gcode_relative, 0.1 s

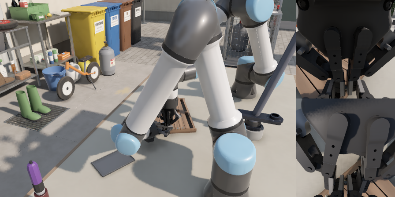R 358 132 812, 0 0 -100, 96 -29 0, 5. L 364 147 808, -37 -87 -34, -92 39 0, 32. Camera 72 1046 1454, 34 -82 -47, -93 -38 -2

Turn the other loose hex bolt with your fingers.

T1 G91 G1 X0.0 Y0.0 Z0.0 A0.0 B0.0 C0.0 S0.0
T2 G91 G1 X0.0 Y0.0 Z0.0 A0.0 B0.0 C0.0 S0.0
